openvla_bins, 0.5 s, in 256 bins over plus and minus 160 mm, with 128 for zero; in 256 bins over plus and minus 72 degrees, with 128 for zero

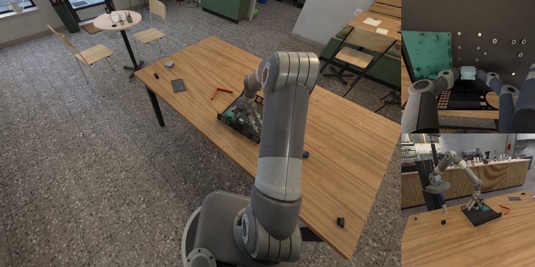R 257 -86 967, 2 57 82, 76 53 -38, 35, tips 0 -30 176, 30 123 158, 0 28 178, -30 123 158. Base. Head 12 56. Camera 803, 0 -56 -83

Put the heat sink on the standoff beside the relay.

128 119 115 128 128 128 59 128 128 128 128 128 128 128 128 128 128 128 128 128 128 128 128 128
